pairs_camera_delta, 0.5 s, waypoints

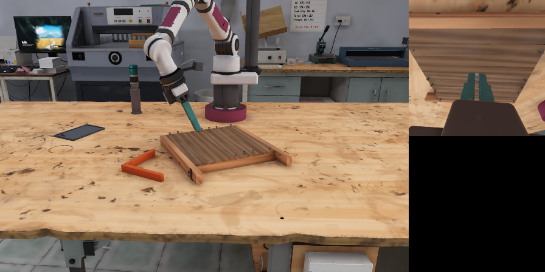R -23 -29 986, 41 81 42, -30 -31 90, 6. Camera 384, -1 -94 -33

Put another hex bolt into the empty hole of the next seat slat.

position x=+29 y=+26 z=-76 rotation rx=-10.9 ry=-10.3 rz=+31.0 grip=-1
